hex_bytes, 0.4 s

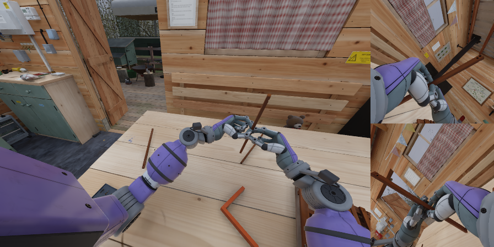R 231 281 333, -86 -2 51, 49 -26 83, 7, tips 15 37 123, 23 59 125, 6 60 124, -10 43 56. L 231 255 326, 87 -3 -49, -47 26 -84, 0, tips 18 -36 106, 18 -58 108, 6 -45 63, -10 -43 56. Base. Head 34 35. Camera 517, 0 57 82, 100 0 0

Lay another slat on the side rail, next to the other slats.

800800800800800800FFF800800800800800800800800800800800800800800800800800800F757F38608217F279D82F800800800800800800800800800800800
